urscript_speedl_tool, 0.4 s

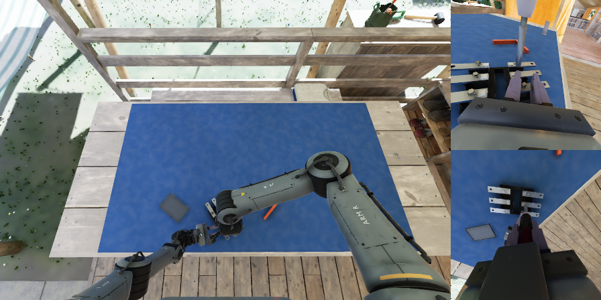R 15 827 -3, 0 100 0, 78 0 -63, 27. L -22 1001 -33, 94 25 23, 24 0 -97, 23. Base. Head 0 68. Camera 1065, 0 93 37, 100 0 0

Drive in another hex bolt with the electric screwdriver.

speedl(in_tool([0.000, 0.000, 0.000, 0.00, 0.00, 0.00]), a=5) # right
rq_move(232) # right
speedl(in_tool([0.007, -0.002, -0.001, 0.00, 0.00, 0.00]), a=5) # left
rq_move(182) # left
set_base([0.000, 0.000, 0.000])
set_head([0.00, 0.00])
